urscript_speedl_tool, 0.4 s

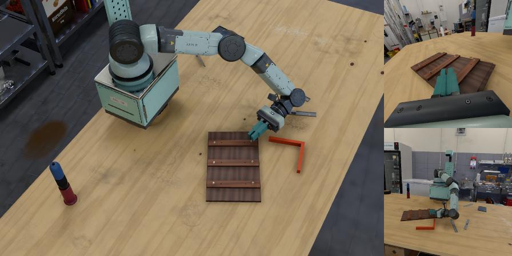R 136 1409 1127, -73 16 -66, -67 0 74, 5. Camera 1465, -5 77 64, 100 6 0

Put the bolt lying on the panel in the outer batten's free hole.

speedl(in_tool([-0.012, -0.001, -0.003, 0.00, 0.00, 0.00]), a=5)
rq_move(246)
